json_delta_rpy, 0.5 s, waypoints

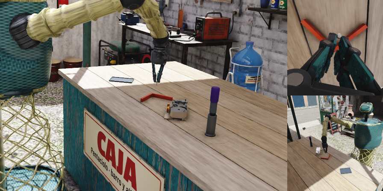R 734 -171 123, -2 2 -100, -97 26 2, 8. Base. Camera -15 -1999 643, 33 89 -30, 94 -33 6

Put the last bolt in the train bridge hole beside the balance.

{"arm": {"position": {"x": 11.3, "y": -118.0, "z": -7.1}, "rotation": {"roll": -17.1, "pitch": 4.8, "yaw": 27.8}, "grip": 0.00}}
